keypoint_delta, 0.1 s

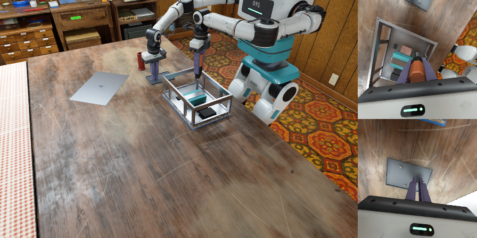R -140 745 1252, -4 100 7, -84 0 -54, 9. L 99 611 1102, -1 100 1, 51 0 86, 34. Base. Camera 1522, 0 65 76, 100 0 0

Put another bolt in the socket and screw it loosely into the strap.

R500500500503499502496500498 L500505500495500491505500508 B500500500
